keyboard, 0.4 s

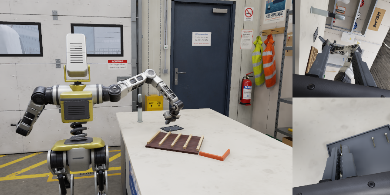R 157 487 1679, -28 75 60, 92 2 39, 6. L -565 329 1777, 98 0 20, 0 -100 0, 40. Base. Camera 1301, 0 17 98, 100 0 0

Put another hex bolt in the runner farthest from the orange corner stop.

R> a20 r25 s45 k14 e6 l1 x6
